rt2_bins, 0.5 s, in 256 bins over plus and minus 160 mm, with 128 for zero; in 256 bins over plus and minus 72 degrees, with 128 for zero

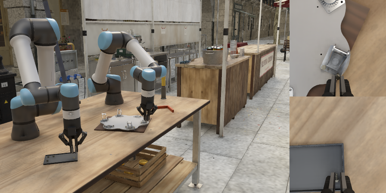R 506 -501 50, -2 2 -100, 76 65 0, 8. L 583 34 62, -16 16 -97, 71 70 0, 6. Camera 1423 -1412 576, -49 84 -23, 86 50 -2

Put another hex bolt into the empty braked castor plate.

0 127 126 116 128 128 128 228 129 128 121 128 128 128 255
